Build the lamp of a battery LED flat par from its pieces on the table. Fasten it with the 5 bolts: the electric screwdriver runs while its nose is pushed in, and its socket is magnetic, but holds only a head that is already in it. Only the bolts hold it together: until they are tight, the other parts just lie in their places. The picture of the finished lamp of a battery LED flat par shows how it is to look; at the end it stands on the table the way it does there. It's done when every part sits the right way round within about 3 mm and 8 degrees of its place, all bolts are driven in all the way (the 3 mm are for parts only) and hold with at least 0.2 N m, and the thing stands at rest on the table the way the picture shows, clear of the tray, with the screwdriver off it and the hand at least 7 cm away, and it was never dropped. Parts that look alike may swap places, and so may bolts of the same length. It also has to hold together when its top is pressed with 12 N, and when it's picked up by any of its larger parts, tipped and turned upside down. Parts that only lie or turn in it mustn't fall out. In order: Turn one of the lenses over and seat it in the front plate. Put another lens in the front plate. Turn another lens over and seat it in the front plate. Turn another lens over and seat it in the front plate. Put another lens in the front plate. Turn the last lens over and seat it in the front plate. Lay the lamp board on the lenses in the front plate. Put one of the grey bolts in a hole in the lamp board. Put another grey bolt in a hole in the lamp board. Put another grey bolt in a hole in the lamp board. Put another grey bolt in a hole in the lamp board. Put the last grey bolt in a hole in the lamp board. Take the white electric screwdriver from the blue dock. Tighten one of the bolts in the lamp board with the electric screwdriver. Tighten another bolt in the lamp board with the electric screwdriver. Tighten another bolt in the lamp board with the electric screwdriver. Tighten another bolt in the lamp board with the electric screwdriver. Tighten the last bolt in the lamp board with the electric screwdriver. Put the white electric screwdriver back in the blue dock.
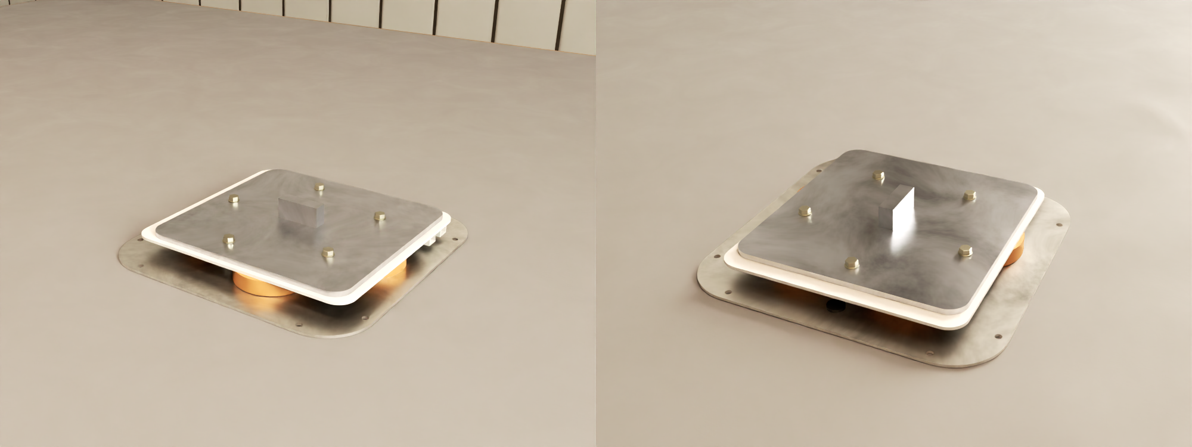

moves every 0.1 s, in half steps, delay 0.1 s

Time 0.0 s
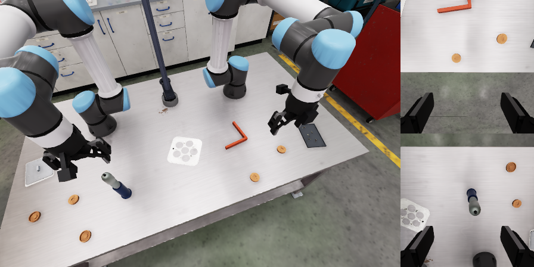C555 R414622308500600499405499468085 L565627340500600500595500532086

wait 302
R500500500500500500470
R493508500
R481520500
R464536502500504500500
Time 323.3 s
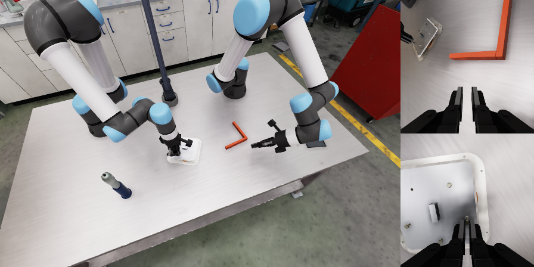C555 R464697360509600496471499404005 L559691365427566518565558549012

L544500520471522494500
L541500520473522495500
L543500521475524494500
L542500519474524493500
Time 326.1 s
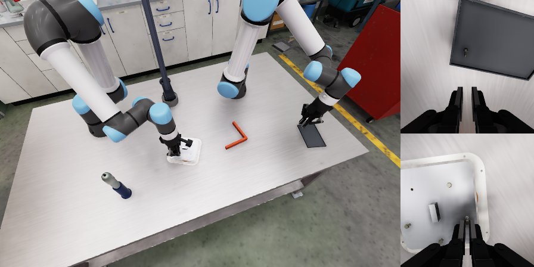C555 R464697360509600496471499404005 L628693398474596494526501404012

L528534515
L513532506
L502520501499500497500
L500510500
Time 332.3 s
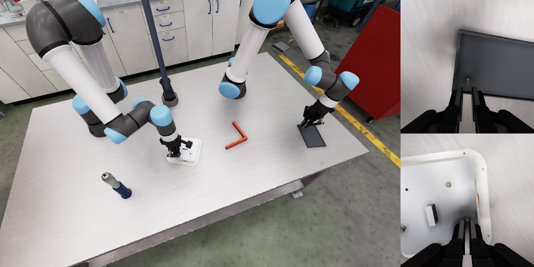C555 R464700360509600496471499404005 L633700401476597494523499403012

hold
hold
hold
hold
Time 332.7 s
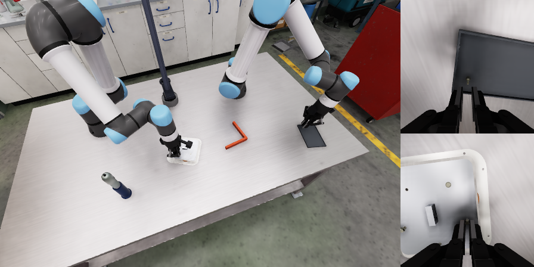C555 R464700360509600496471499404005 L633700401476597494523499403012

hold
hold
hold
hold
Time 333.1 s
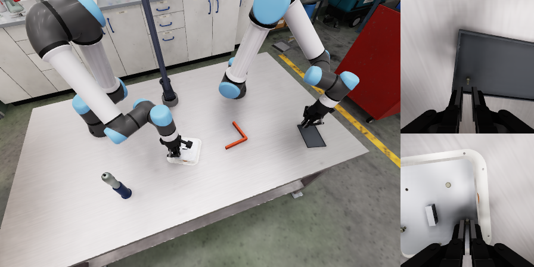C555 R464700360509600496471499404005 L633700401476597494523499403012

hold
hold
hold
hold
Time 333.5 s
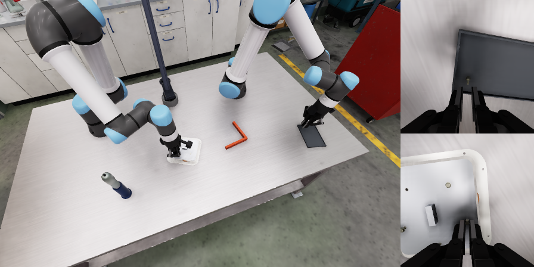C555 R464700360509600496471499404005 L633700401476597494523499403012

hold
hold
hold
hold
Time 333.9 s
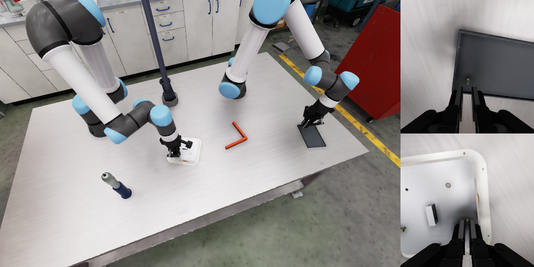C555 R464700360509600496471499404005 L633700401476597494523499403012

hold
hold
hold
hold
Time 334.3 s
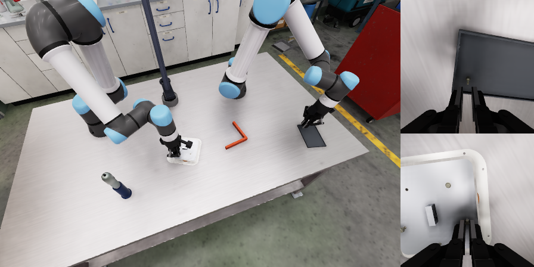C555 R464700360509600496471499404005 L633700401476597494523499403012

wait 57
L498502499500504500500
L497504498500508500500
L497506498500506500500
L498508499
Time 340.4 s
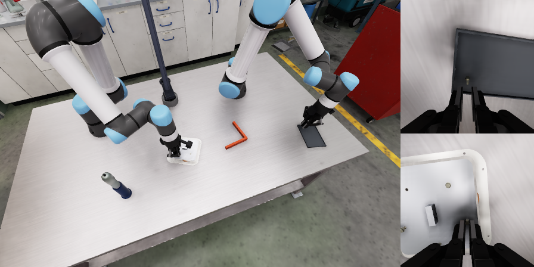C555 R464700360509600496471499404005 L633701400476597495519499402012

L498510499
L500508500
L500506500
L500504500
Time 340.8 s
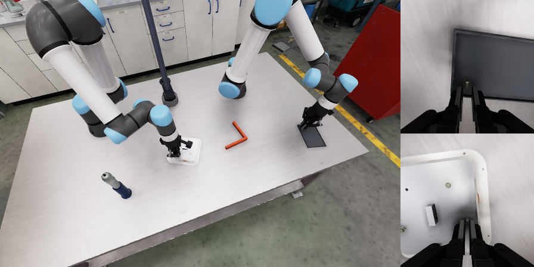C555 R464700360509600496471499404005 L633702400475597495519499402012

L500504500
L500504500
hold
L500502500
